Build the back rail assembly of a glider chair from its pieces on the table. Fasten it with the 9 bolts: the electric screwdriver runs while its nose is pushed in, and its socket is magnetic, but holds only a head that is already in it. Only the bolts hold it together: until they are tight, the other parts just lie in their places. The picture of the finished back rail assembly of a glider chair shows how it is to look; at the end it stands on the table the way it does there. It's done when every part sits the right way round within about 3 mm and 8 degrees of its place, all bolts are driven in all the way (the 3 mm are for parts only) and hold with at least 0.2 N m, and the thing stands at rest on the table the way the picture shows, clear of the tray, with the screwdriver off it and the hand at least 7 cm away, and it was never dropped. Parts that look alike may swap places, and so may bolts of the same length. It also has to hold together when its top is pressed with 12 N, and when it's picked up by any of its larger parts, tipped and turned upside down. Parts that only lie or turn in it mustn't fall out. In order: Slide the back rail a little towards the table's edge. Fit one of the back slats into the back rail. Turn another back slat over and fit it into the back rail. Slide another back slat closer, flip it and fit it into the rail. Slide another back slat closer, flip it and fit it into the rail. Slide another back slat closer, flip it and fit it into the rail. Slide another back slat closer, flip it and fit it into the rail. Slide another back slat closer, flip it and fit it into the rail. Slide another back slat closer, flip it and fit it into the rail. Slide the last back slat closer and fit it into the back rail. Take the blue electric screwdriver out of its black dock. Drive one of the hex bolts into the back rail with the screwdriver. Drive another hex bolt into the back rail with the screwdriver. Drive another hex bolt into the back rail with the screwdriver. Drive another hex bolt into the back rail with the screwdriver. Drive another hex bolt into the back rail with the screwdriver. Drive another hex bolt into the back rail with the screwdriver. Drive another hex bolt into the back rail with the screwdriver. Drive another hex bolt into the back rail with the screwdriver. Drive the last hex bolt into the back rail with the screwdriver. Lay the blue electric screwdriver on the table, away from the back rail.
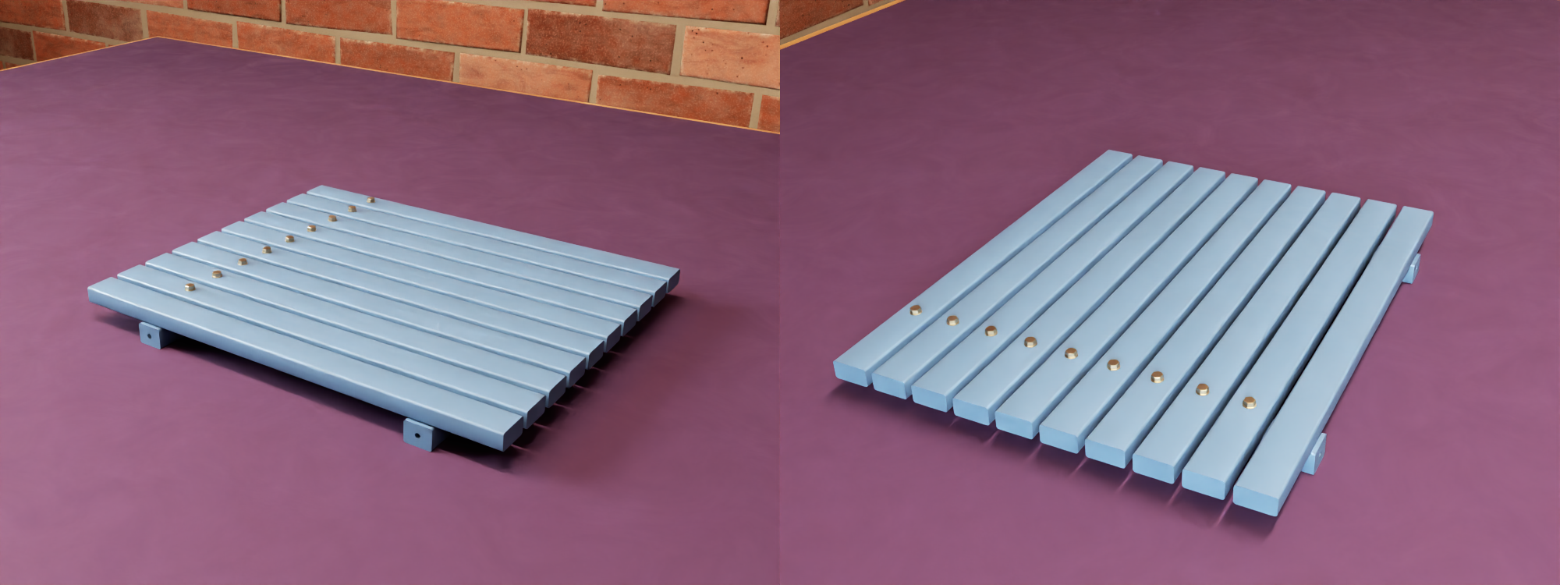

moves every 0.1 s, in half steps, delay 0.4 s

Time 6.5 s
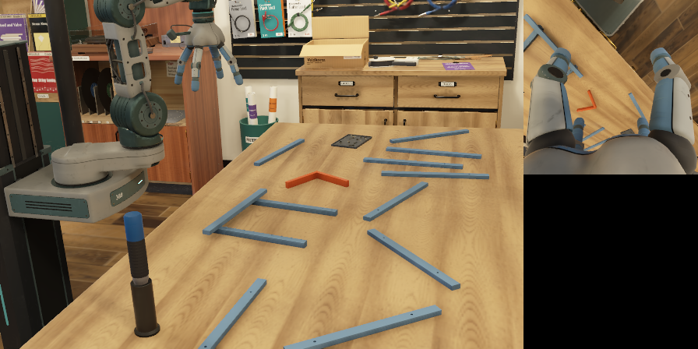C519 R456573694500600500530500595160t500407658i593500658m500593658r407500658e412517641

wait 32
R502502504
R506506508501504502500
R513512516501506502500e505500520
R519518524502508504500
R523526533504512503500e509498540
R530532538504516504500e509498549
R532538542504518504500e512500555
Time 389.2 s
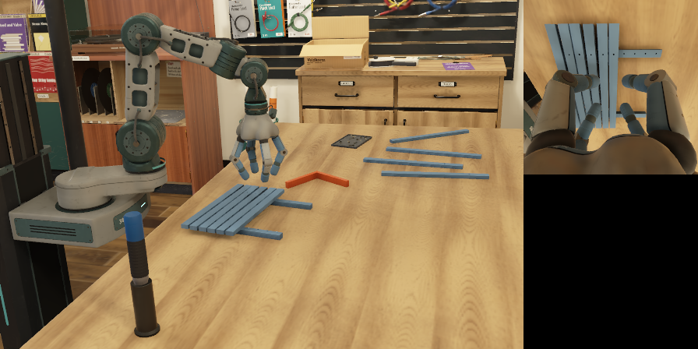C519 R490627643500600500533500406057t500462658i539500658m500538658r462500658e424534645

E592500
E607500
E622500
E635500
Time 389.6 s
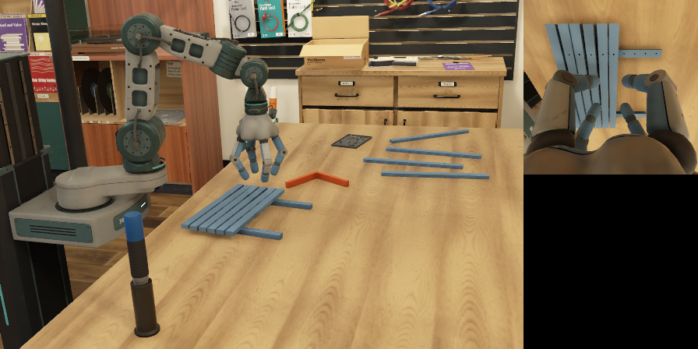C519 R490627643500600500533500406057t500462658i539500658m500538658r462500658e424534645

E647500
E658500
E668500
E676500
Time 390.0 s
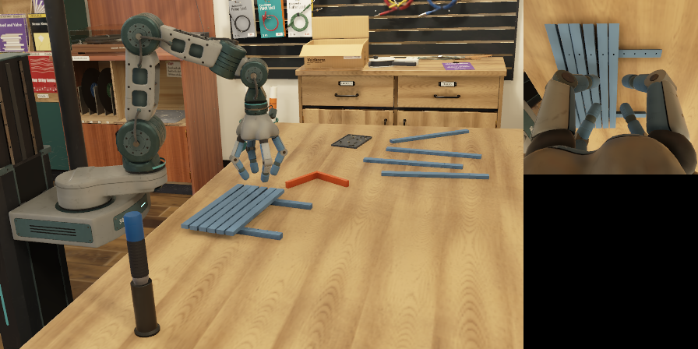C519 R490627643500600500533500406057t500462658i539500658m500538658r462500658e424534645

E682500
E687500
E690500
E692500
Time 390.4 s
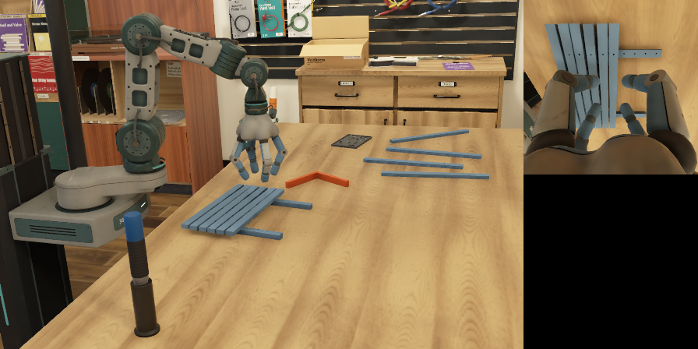C519 R490627643500600500533500406057t500462658i539500658m500538658r462500658e424534645

E692500
E690500
E687500
E682500
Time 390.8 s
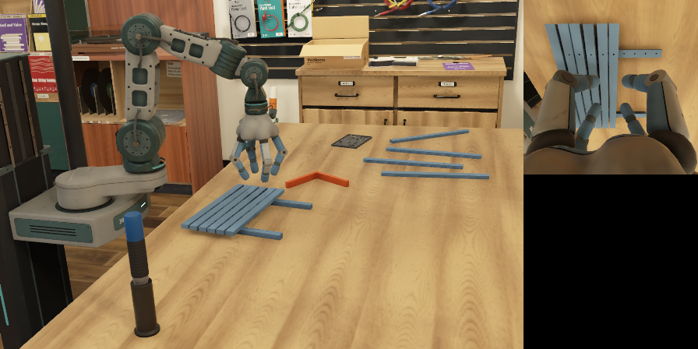C519 R490627643500600500533500406057t500462658i539500658m500538658r462500658e424534645

E676500
E668500
E658500
E647500
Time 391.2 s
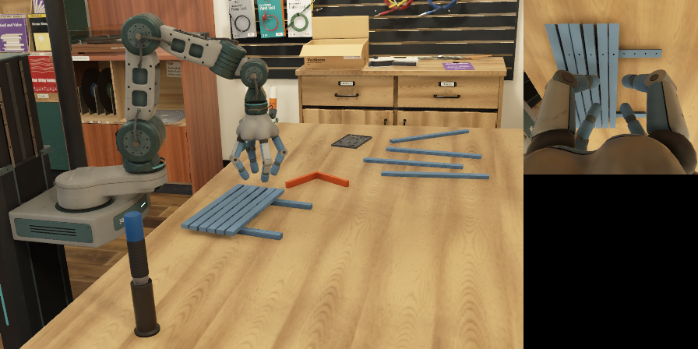C519 R490627643500600500533500406057t500462658i539500658m500538658r462500658e424534645

E635500
E622500
E608500
E593500
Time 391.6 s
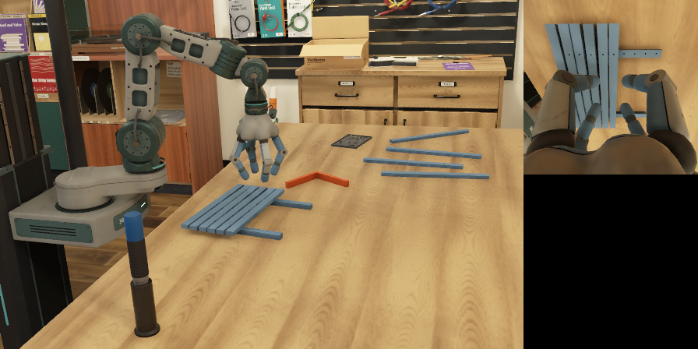C519 R490627643500600500533500406057t500462658i539500658m500538658r462500658e424534645

E577500
E560500
E543500
E526500
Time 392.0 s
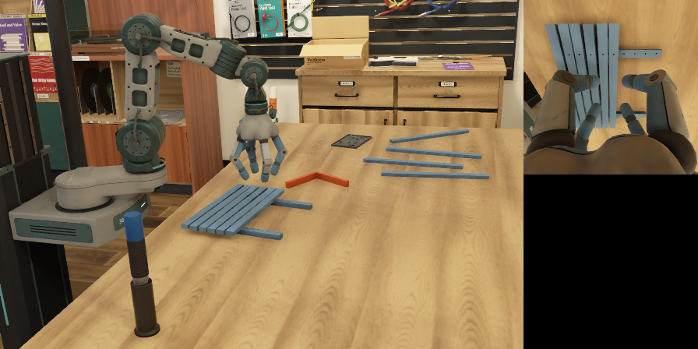C519 R490627643500600500533500406057t500462658i539500658m500538658r462500658e424534645

hold
hold
hold
hold
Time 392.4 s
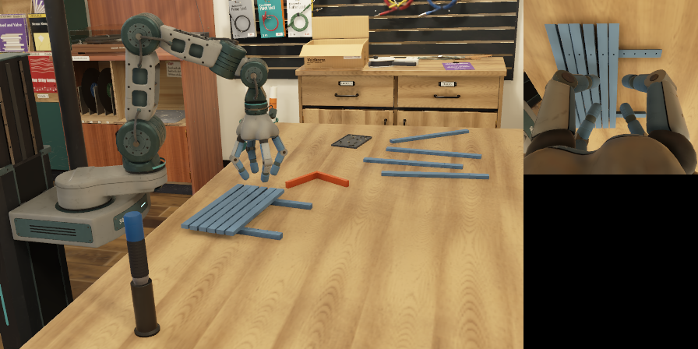C519 R490627643500600500533500406057t500462658i539500658m500538658r462500658e424534645

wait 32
E496500
E482499
E460497
E435494
E409491
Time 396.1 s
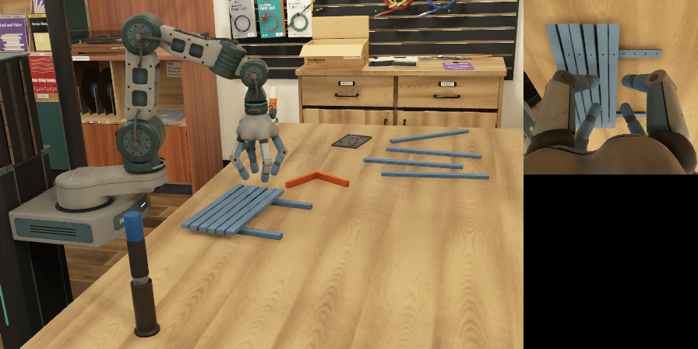C519 R490627643500600500533500406057t500462658i539500658m500538658r462500658e424534645

E385489
E364487
E347486
E335485
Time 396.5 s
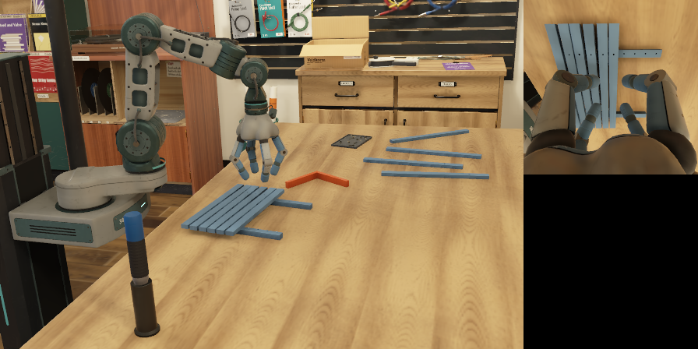C519 R490627643500600500533500406057t500462658i539500658m500538658r462500658e424534645

E328484
E327484
E330485
E339485
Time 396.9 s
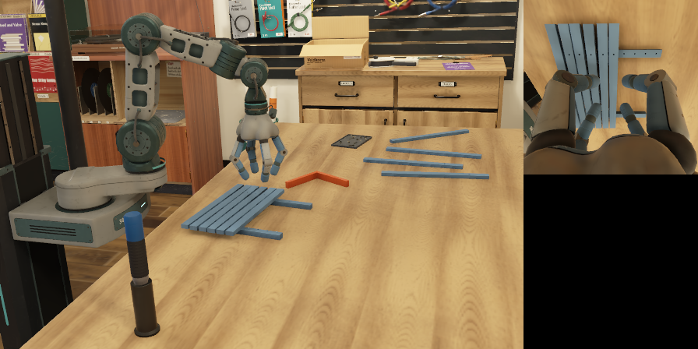C519 R490627643500600500533500406057t500462658i539500658m500538658r462500658e424534645

E352486
E369488
E391490
E416492
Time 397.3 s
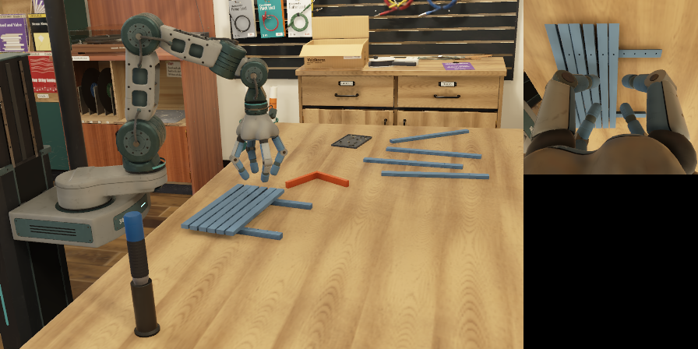C519 R490627643500600500533500406057t500462658i539500658m500538658r462500658e424534645

E443495
hold
hold
hold
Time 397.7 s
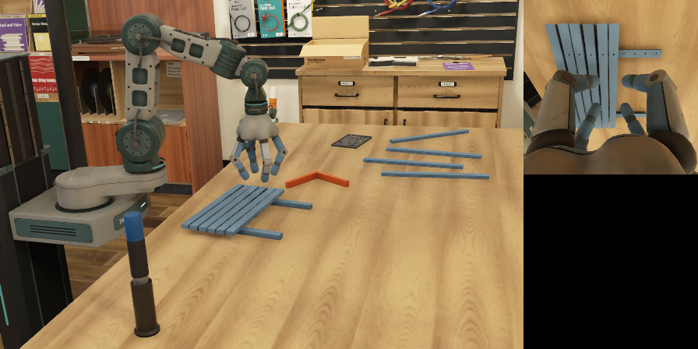C519 R490627643500600500533500406057t500462658i539500658m500538658r462500658e424534645

hold
hold
hold
hold
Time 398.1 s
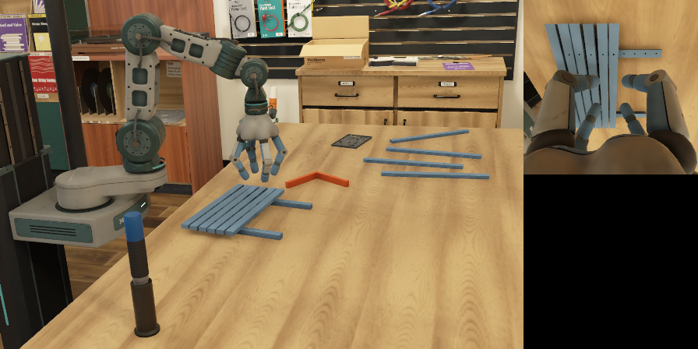C519 R490627643500600500533500406057t500462658i539500658m500538658r462500658e424534645

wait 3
B500500501
R499500504 B498500505
R500500513500498500500 B495500512
R498498521500496500500 B492500521
R499498530499494498500 B490500528
R499500532499494498500 B488500534
R497500528500494500500 B485499539
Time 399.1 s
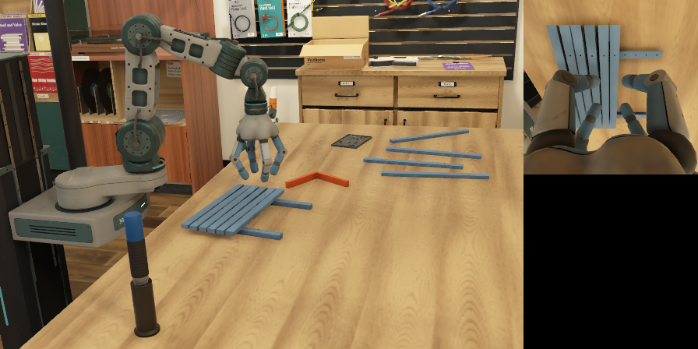C519 R490627644500600500534500406057t500462658i539500658m500538658r462500658e423534645

R498500525500494500500 B483499545
R495498525500494500500 B481499550
R496500523500494500500 B479499556
R493500523500494500500 B476499561
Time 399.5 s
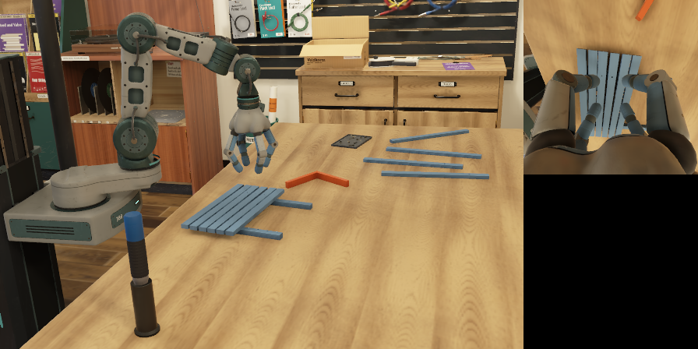C519 R484627663500600500546500411057t500462658i539500658m500538658r462500658e418534653

R492500523500494500500 B475498566
R491498522500496500500 B473498571
R492500520500496500500 B472498573
R491500513 B471498575
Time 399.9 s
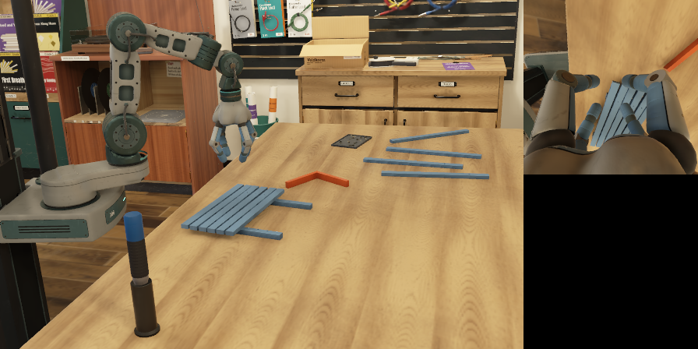C519 R470627689500600500563500422057t500462658i539500658m500538658r462500658e408534665

R492500511500496500500 B470497579
R492500511 B469497582
R492498508 B468497582
B468497581
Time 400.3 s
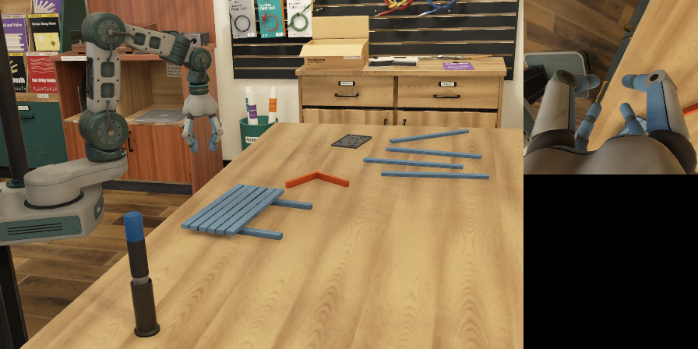C519 R443627718500600500580500440057t500462658i539500658m500538658r462500658e391534679

B468497582
R499500502500498500500 B468497582
R500500500 B468497581
R501500498 B468497579
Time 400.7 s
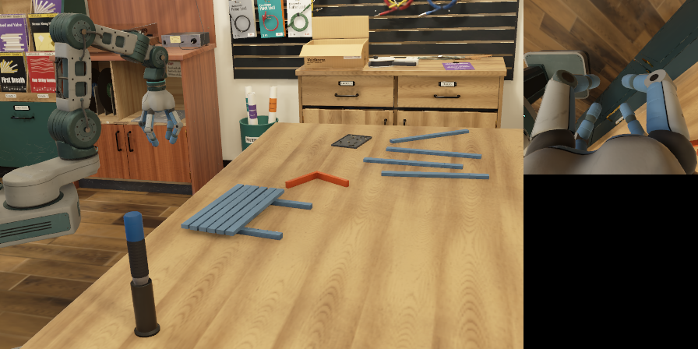C519 R406627741500600500593500463057t500462658i539500658m500538658r462500658e367534689

R505500496500502500500 B469497577
R507500495 B470497575
R510500496500502500500 B471498572
R512500495 B473498569
